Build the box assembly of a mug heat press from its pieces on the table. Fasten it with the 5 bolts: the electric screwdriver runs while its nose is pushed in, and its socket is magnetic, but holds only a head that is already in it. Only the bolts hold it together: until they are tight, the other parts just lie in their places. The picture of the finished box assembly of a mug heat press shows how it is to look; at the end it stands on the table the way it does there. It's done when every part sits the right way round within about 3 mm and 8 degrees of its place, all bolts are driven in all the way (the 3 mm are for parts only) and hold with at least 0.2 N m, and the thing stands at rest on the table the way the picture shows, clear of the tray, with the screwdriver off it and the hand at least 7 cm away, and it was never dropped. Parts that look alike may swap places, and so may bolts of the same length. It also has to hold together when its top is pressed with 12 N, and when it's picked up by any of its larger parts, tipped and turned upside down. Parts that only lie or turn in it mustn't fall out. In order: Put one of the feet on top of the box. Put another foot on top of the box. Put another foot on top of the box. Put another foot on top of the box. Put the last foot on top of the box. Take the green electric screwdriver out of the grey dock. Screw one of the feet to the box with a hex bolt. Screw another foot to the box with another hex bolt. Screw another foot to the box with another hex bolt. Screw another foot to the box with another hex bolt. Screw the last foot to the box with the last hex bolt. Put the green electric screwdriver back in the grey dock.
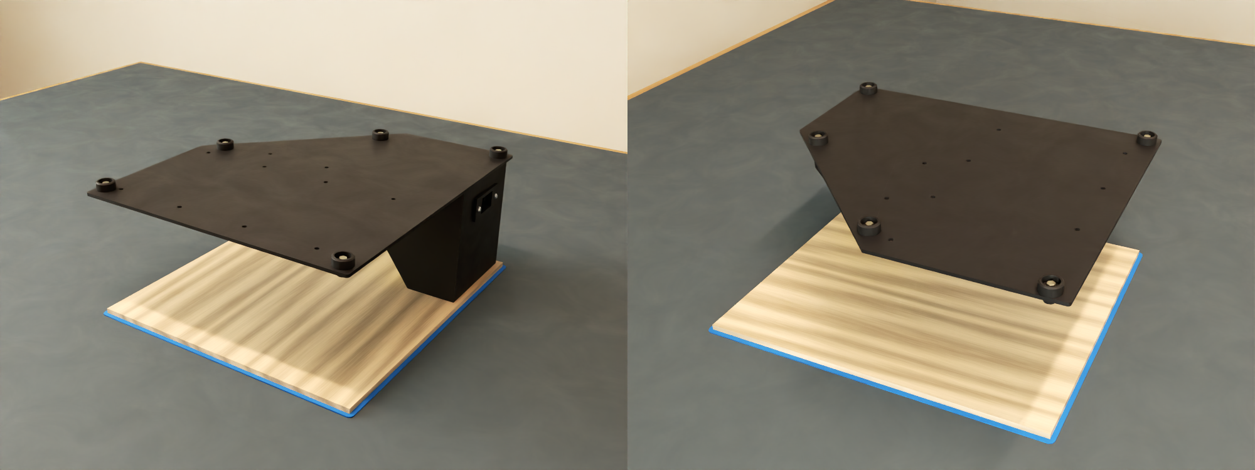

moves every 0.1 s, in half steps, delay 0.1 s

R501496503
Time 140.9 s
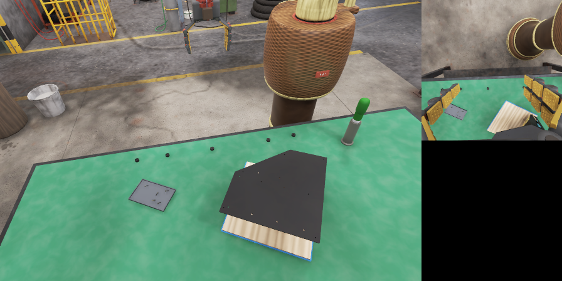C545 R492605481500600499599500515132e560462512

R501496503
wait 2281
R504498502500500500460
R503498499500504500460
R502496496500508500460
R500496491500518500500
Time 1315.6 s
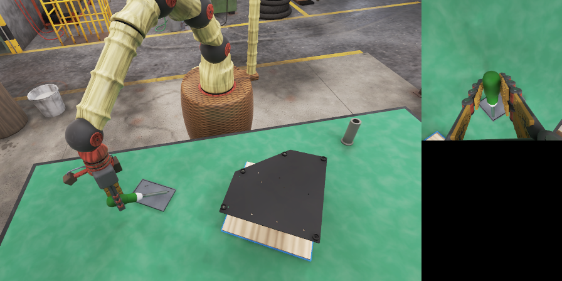C545 R418666358497600499444499583035e462545440

hold
hold
hold
hold
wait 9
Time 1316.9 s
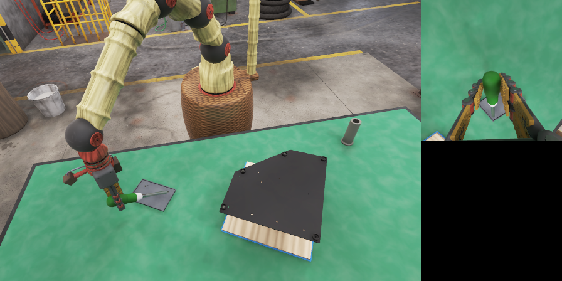C545 R418666358497600499444499583035e462545440

hold
hold
hold
hold
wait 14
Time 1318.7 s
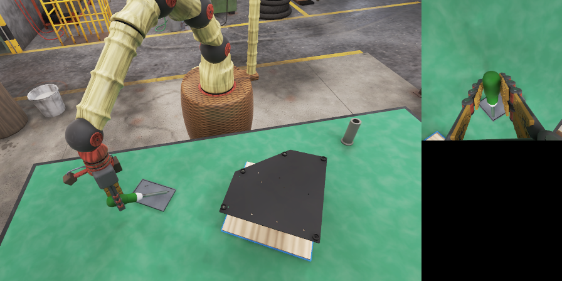C545 R418666358497600499444499583035e462545440

hold
hold
hold
hold
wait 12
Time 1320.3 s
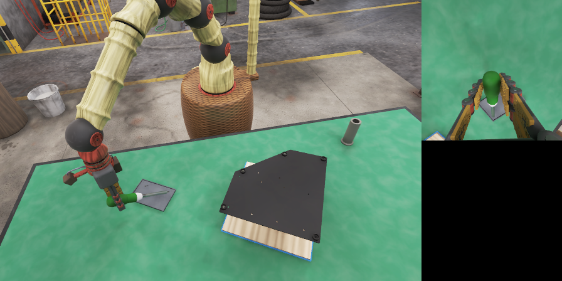C545 R418666358497600499444499583035e462545440

hold
hold
hold
hold
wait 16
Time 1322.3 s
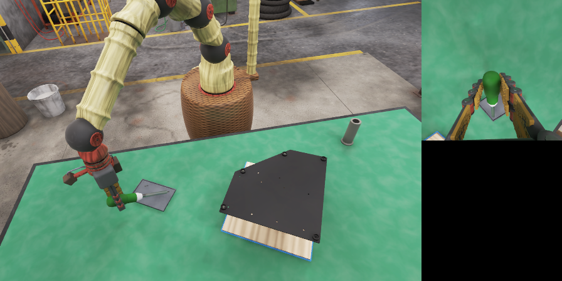C545 R418666358497600499444499583035e462545440

hold
hold
hold
hold
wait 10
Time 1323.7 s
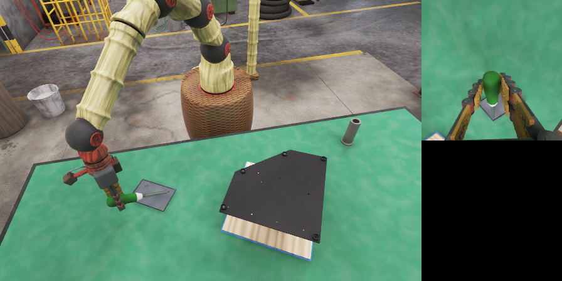C545 R418666358497600499444499583035e462545440

hold
hold
hold
hold
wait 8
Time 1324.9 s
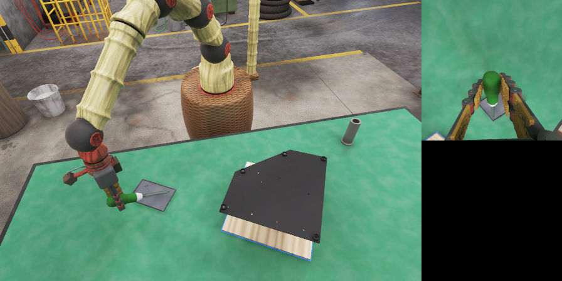C545 R418666358497600499444499583035e462545440

hold
hold
hold
hold
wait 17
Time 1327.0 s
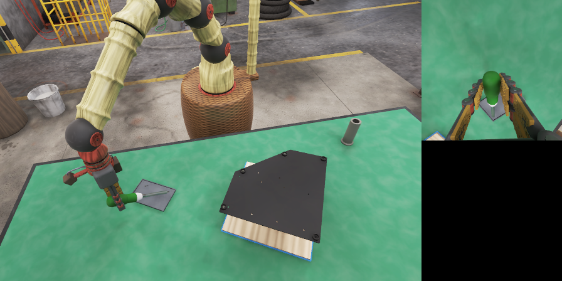C545 R418666358497600499444499583035e462545440

hold
hold
hold
hold
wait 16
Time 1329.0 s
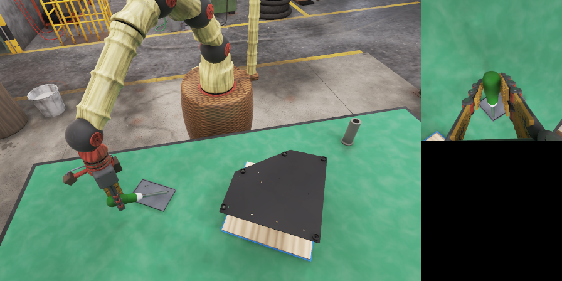C545 R418666358497600499444499583035e462545440

hold
hold
hold
hold
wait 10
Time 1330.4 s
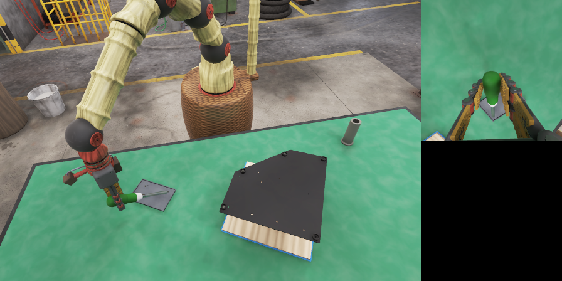C545 R418666358497600499444499583035e462545440

hold
hold
hold
hold
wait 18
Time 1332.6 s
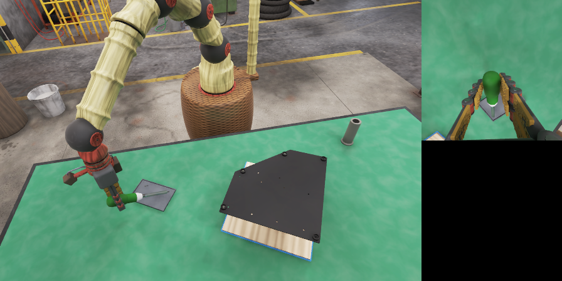C545 R418666358497600499444499583035e462545440

hold
hold
hold
hold
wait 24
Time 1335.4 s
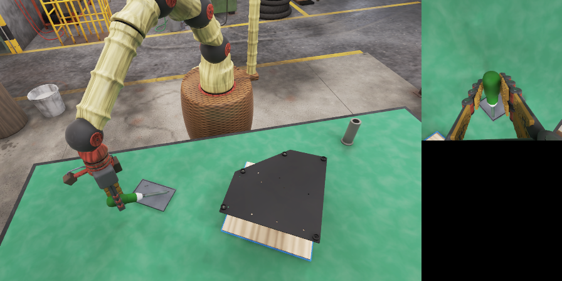C545 R418666358497600499444499583035e462545440

hold
hold
hold
hold
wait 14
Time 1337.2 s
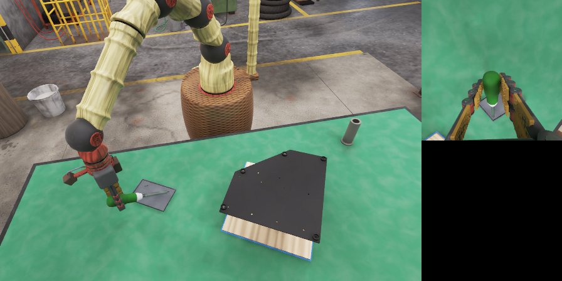C545 R418666358497600499444499583035e462545440

hold
hold
hold
hold
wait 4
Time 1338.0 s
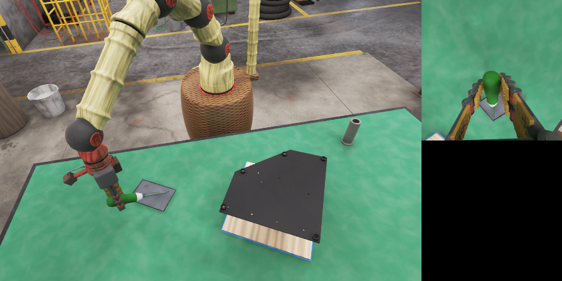C545 R418666358497600499444499583035e462545440

hold
hold
hold
hold
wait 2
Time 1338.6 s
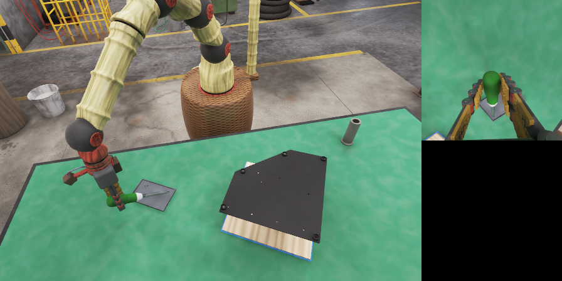C545 R418666358497600499444499583035e462545440

hold
hold
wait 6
R503490504
R504486502
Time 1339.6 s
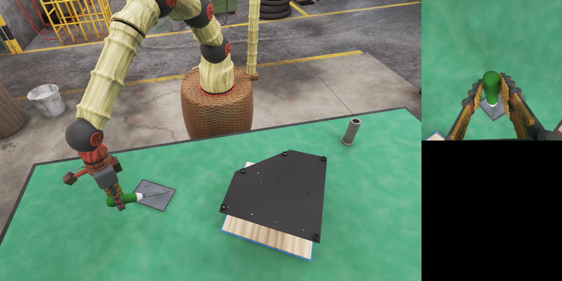C545 R418666358497600499444499583035e462545441

R510474499
R521460495498500504500
R540444490494500506500
R558434486493498510500
